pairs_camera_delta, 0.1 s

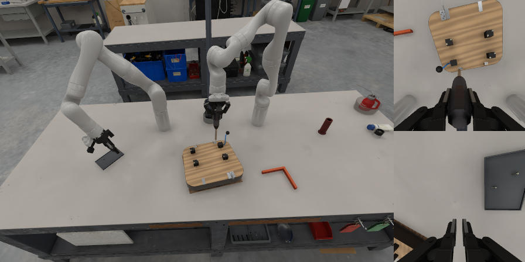R -454 107 1063, 37 65 66, -63 -34 69, 11. L 103 -81 991, 4 72 69, -100 5 2, 30. Camera 929, -5 -71 -71

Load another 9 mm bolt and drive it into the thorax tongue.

R: position x=-22 y=+6 z=+12 rotation rx=+5.0 ry=+7.0 rz=+12.5 | L: position x=+0 y=-1 z=-1 grip=-11
